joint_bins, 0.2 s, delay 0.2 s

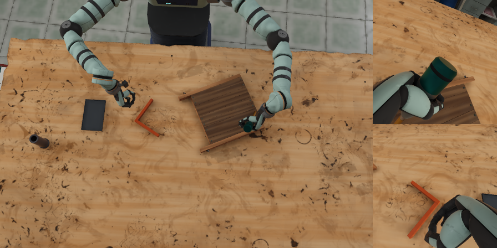R joints 92 67 -52 90 124 -92 106, 624 -159 109, -33 64 -69, 79 -22 -58, 0, tips 15 33 90, 16 42 91, 5 36 58. L joints 91 68 -49 56 -98 91 -146, 714 301 126, -11 -85 -52, -71 -30 64, 0, tips 12 -36 103, 19 -42 104, 4 -35 99. Torso joints 84. Base. Camera 1075 80 1466, -25 -1 -97, -5 100 1

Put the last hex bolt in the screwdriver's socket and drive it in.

128 128 128 128 128 128 128 1 128 128 128 128 128 128 128 128 128 128 128 128 128 128 128 128 2 128 128 128 128 128 128 128 128 128 128 128 128 128
